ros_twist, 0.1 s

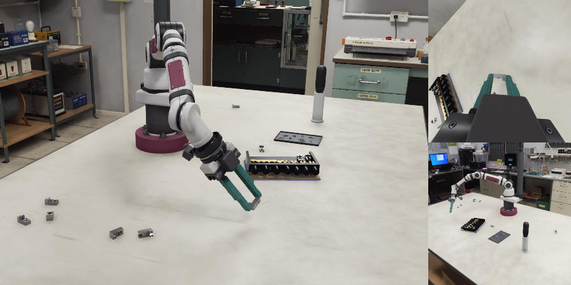R 406 -392 54, 53 28 -80, -33 -80 -50, 28. Camera 661 -1350 532, -32 89 -33, 94 34 1

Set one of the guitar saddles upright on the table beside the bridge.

twist: {linear: {x: -0.004, y: 0.130, z: 0.004}, angular: {x: 0.93, y: 0.27, z: -0.72}}
gripper: {position: 0.001}
